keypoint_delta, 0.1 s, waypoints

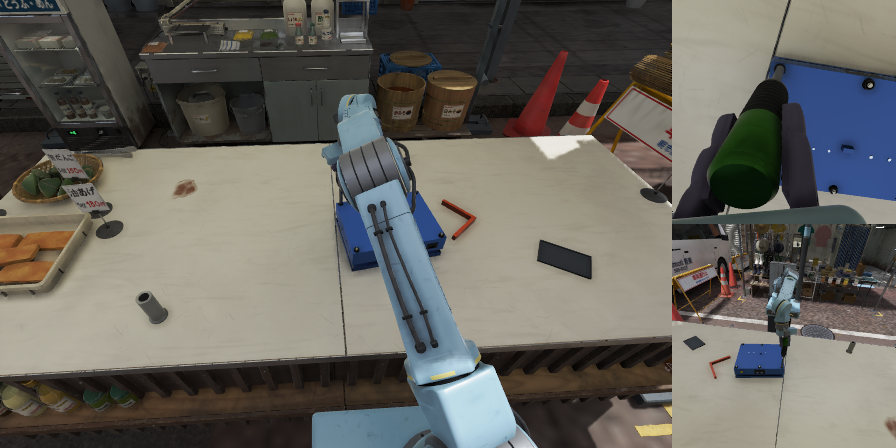R 26 550 782, -13 94 31, 83 -6 55, 30. Base. Camera 807, 0 72 70, 100 0 0

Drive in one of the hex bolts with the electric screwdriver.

R499500499529499518479502484 B500500500
